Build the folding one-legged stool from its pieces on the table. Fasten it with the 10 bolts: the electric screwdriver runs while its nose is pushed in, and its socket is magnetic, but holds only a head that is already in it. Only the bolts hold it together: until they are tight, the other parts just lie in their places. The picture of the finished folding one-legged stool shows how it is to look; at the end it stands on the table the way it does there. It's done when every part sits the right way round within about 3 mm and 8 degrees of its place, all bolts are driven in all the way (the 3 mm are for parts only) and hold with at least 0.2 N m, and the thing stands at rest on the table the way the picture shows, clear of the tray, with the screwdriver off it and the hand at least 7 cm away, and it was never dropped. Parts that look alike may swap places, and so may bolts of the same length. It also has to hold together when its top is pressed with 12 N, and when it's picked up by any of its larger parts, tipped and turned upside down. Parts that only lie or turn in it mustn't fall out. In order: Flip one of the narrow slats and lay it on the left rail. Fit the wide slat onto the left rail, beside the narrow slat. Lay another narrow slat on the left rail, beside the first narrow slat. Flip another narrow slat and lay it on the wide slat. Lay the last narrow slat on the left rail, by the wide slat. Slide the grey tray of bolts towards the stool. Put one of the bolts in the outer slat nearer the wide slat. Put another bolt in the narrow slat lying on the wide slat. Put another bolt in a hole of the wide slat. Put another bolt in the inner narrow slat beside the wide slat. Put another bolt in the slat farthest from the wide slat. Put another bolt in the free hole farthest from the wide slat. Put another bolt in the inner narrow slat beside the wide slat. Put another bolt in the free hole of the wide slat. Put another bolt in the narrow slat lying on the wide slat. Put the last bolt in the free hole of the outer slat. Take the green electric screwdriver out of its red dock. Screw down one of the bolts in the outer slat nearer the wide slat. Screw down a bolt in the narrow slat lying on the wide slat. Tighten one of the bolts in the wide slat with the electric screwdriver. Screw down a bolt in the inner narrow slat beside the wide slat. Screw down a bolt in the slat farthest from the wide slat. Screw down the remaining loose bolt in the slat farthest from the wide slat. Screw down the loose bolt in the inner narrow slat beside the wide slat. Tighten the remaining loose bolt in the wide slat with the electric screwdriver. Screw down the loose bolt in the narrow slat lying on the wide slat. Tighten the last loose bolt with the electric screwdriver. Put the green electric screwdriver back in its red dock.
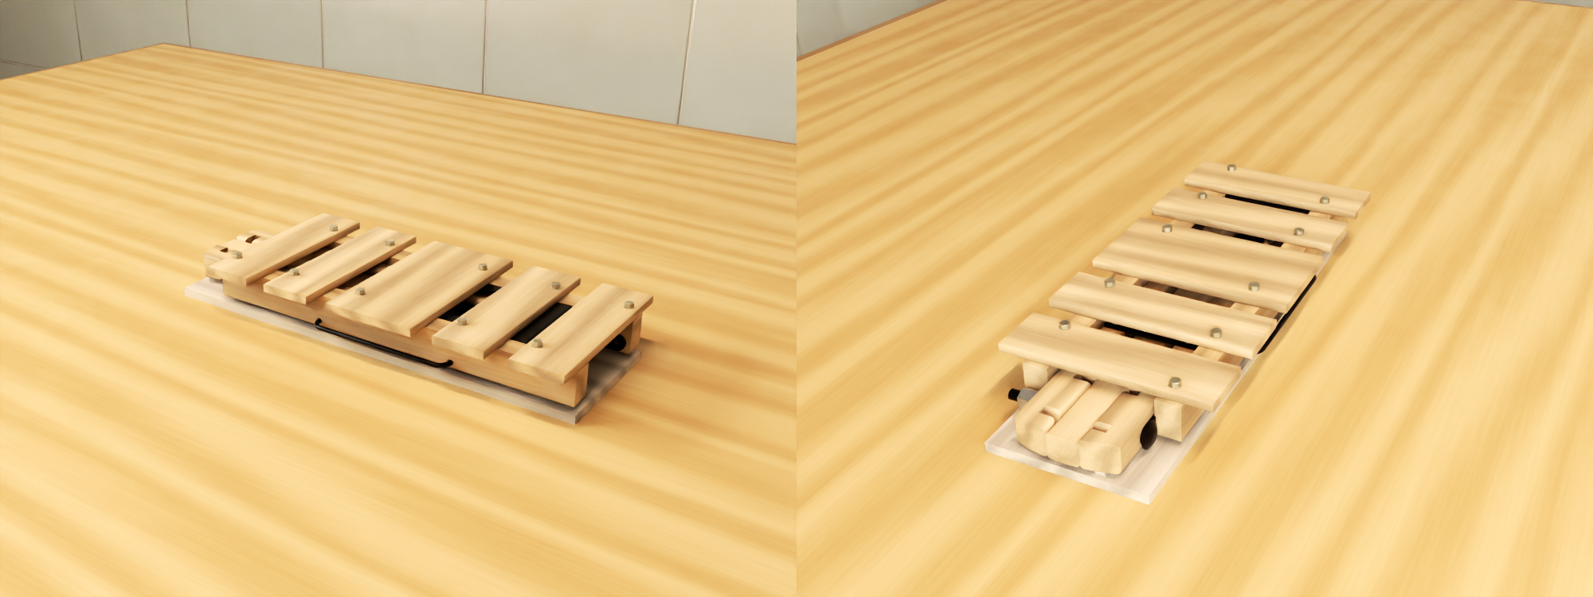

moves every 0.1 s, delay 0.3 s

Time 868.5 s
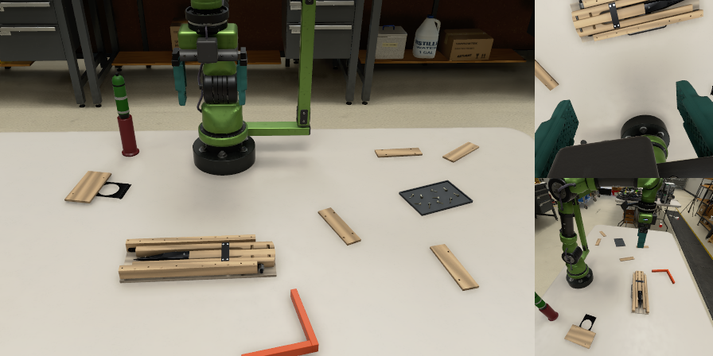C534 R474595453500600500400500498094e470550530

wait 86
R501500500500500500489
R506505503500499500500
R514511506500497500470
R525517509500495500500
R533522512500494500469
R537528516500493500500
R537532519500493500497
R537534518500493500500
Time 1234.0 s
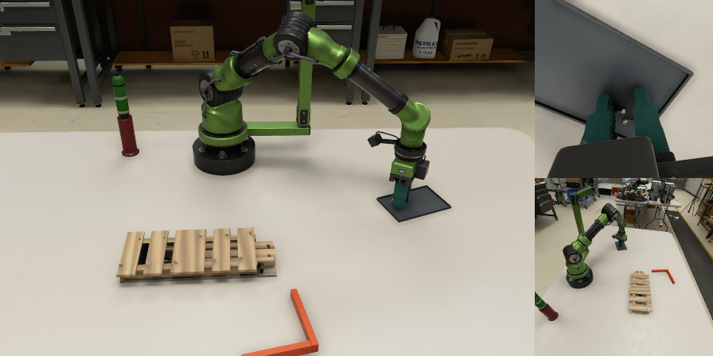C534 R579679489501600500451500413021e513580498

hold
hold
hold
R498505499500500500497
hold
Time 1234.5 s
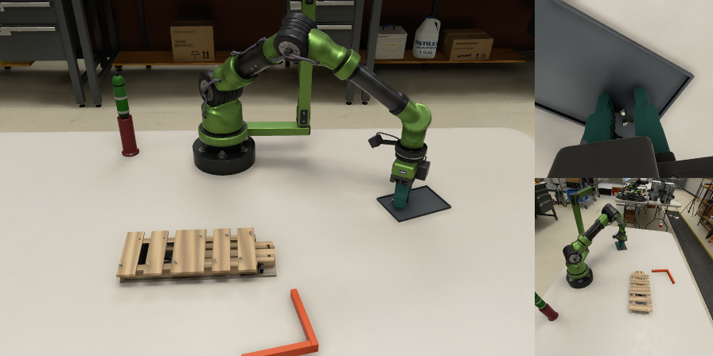C534 R579679489500600500451500413021e513580498

R498505499499500500497
hold
R498505499499500501497
hold
R498505498500500501497
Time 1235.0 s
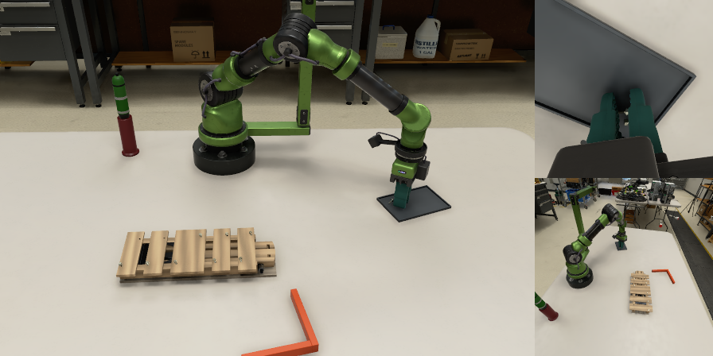C534 R579679490501600500451501413014e513580498

hold
hold
hold
R498505499499500500497
hold
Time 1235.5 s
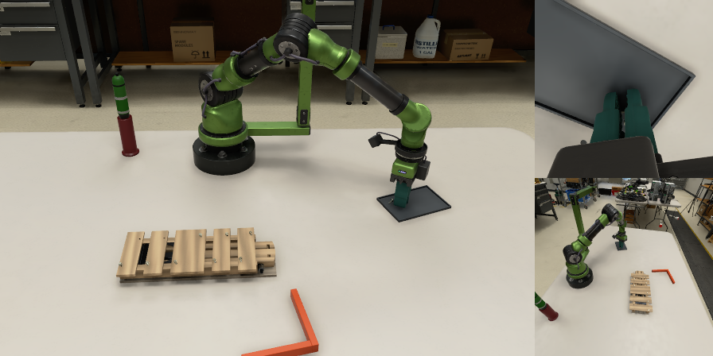C534 R579679489501600501451501413008e513580498

hold
hold
R498506500500500501497
hold
hold
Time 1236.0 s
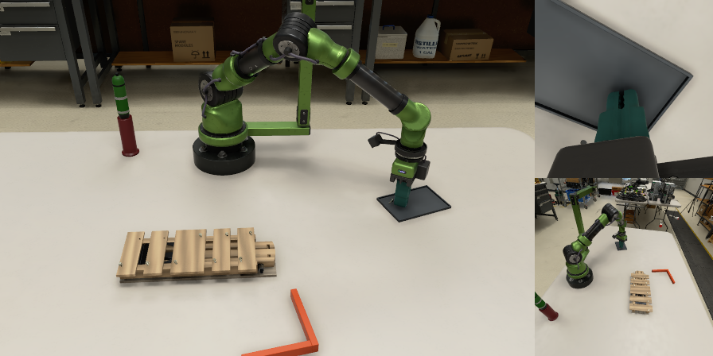C534 R579678489501600500451500413003e513580498

R498506500500500500506
hold
hold
R498506501500500501518
hold
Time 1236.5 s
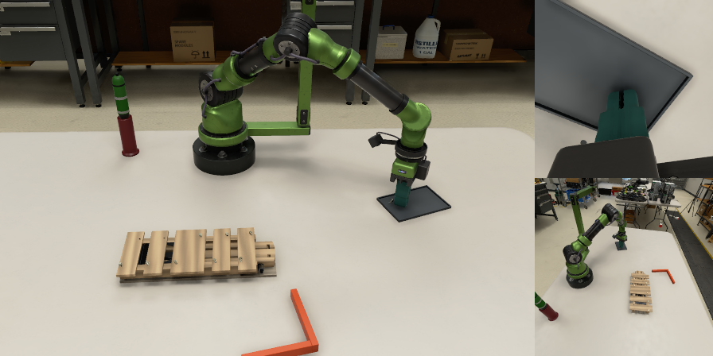C534 R579678489501600500451500413003e513580498

R500506502
hold
hold
hold
hold
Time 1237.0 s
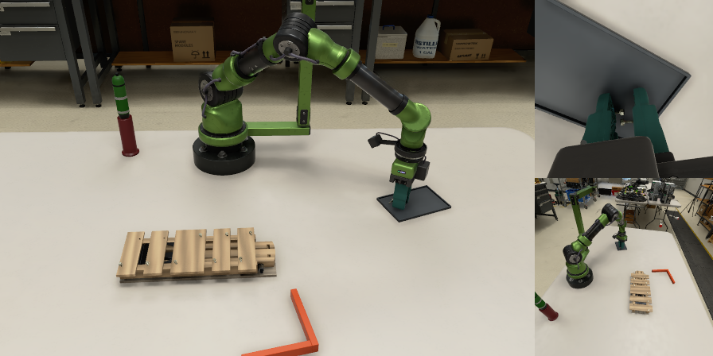C534 R578679489500600500451500413020e513580498

hold
hold
hold
hold
hold
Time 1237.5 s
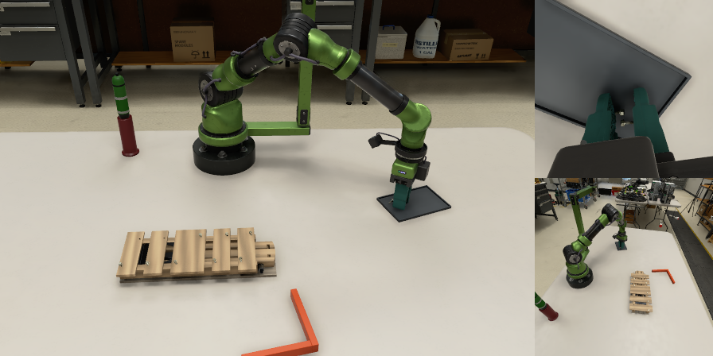C534 R579679489500600500451500413020e513580498

R499499502
R500493502
R502488500
R504487498
R503491498
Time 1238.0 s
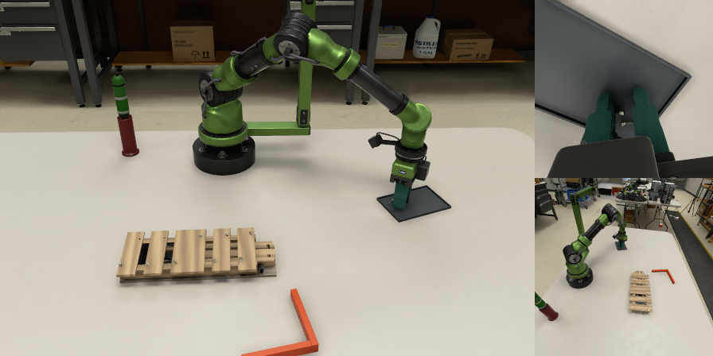C534 R578679489500600500451500413021e513580498

R502495499
hold
hold
hold
hold
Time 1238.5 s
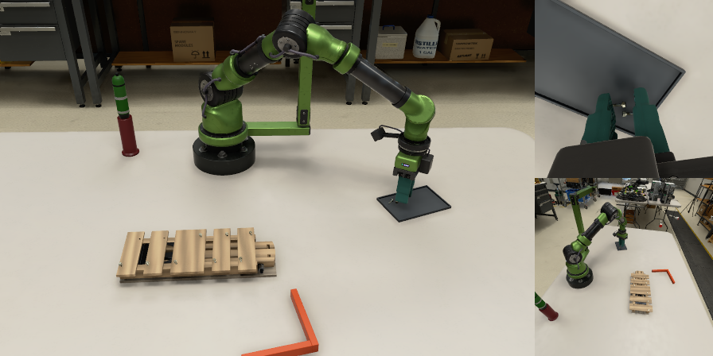C534 R580674489500600500451500413021e512579499

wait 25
R499502500
R497508501500501500500
R496513502500502500500
R497512501500502500500
R498508501
R500507501
R500506501
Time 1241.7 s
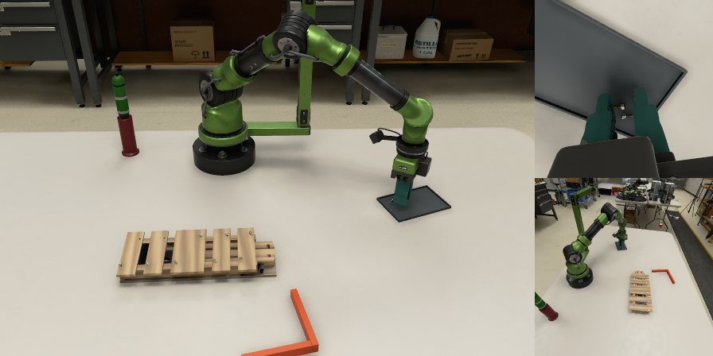C534 R579677489500600500450500413021e513579499

R499506501500500500497
hold
hold
hold
hold
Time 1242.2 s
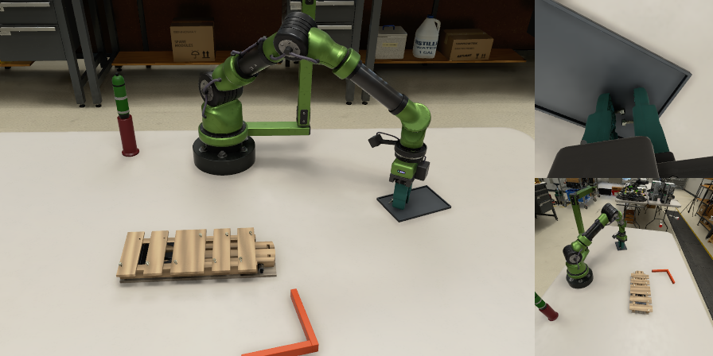C534 R579679489501600499449500414020e513580498

R498505500500500501497
hold
R498505499500500501497
hold
R498505499500500500497
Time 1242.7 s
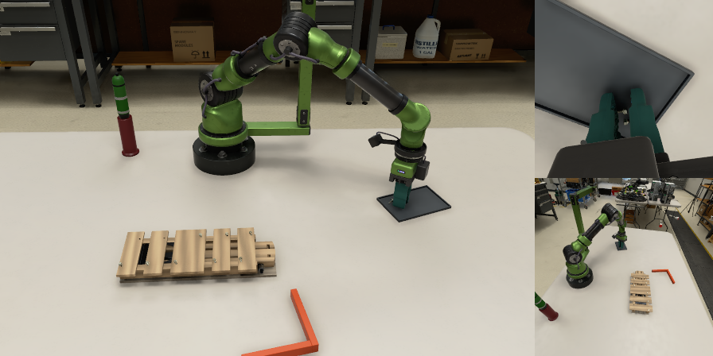C534 R579679489501600500449500414015e513580498

hold
R498505499499500501497
hold
R498506499
R498506499500500500500
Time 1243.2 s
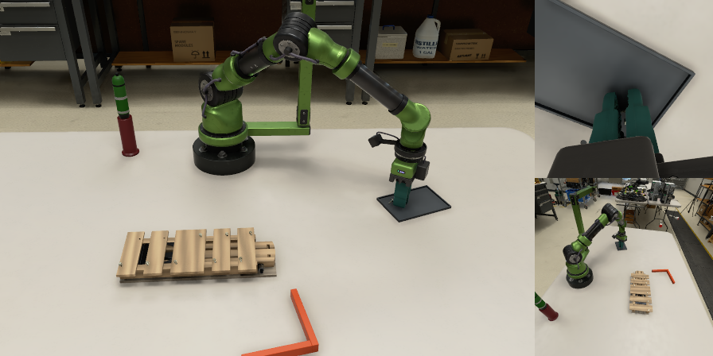C534 R579679490501600501449501414010e513580498

R498506499500500500497
hold
hold
hold
hold
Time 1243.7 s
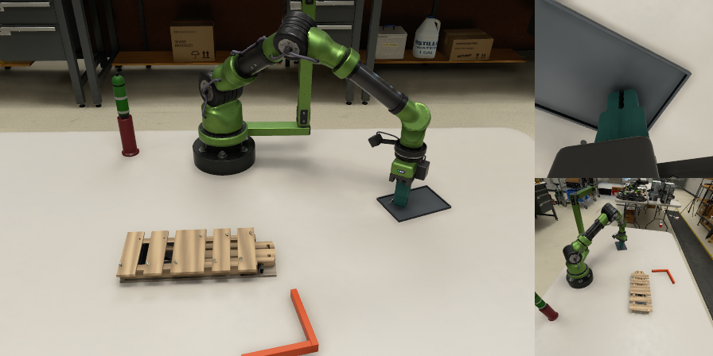C534 R579678489501600500449500414003e513580498

R499507501500500500506
hold
hold
hold
hold
hold
